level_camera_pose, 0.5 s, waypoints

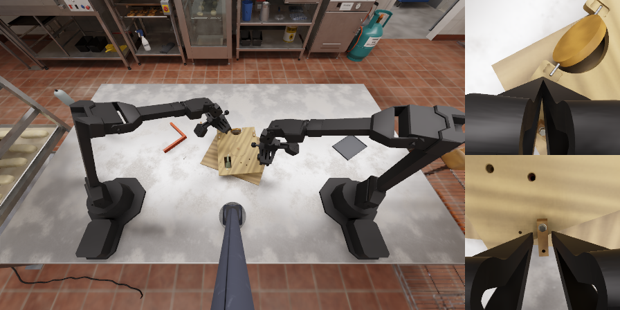R 131 601 329, -3 100 0, 22 1 98, 17. L -38 603 497, 27 94 21, 61 0 -79, 0. Head 0 60. Camera 1412, 0 87 50, 100 0 0
R533650332497600500522501598017 L490651374527594521561500421000 E500500

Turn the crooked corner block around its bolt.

R532646333497600501536501593017
